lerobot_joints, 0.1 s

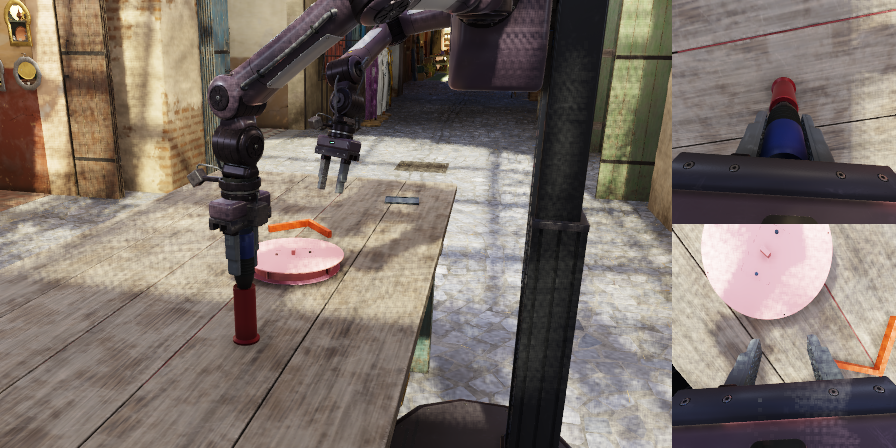R joints 82 32 -112 107 -51 -17 -82, 418 -42 931, 13 23 -97, 87 -48 0, 51. L joints 90 68 -125 86 -55 2 -85, 437 447 906, 1 -1 -100, -24 -97 0, 37. Torso joints 863. Base. Camera 35 1320 1273, 25 -92 -30, -96 -26 1
{"right_j1.pos": 81.7, "right_j2.pos": 32.0, "right_j3.pos": -111.9, "right_j4.pos": 107.0, "right_j5.pos": -51.1, "right_j6.pos": -17.4, "right_j7.pos": -81.9, "right_grip.pos": 46, "left_j1.pos": 90.0, "left_j2.pos": 67.8, "left_j3.pos": -124.6, "left_j4.pos": 86.3, "left_j5.pos": -54.8, "left_j6.pos": 2.0, "left_j7.pos": -84.9, "left_grip.pos": 33, "t1.pos": 863.5, "forward.pos": 0.0, "left.pos": 0.0, "turn_left.pos": 0.0}

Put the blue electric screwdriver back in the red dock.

{"right_j1.pos": 81.7, "right_j2.pos": 31.9, "right_j3.pos": -111.9, "right_j4.pos": 106.9, "right_j5.pos": -51.1, "right_j6.pos": -17.4, "right_j7.pos": -81.9, "right_grip.pos": 46, "left_j1.pos": 89.5, "left_j2.pos": 67.4, "left_j3.pos": -124.7, "left_j4.pos": 85.8, "left_j5.pos": -54.6, "left_j6.pos": 2.2, "left_j7.pos": -84.9, "left_grip.pos": 0, "t1.pos": 863.5, "forward.pos": 0.0, "left.pos": -0.1, "turn_left.pos": 0.0}
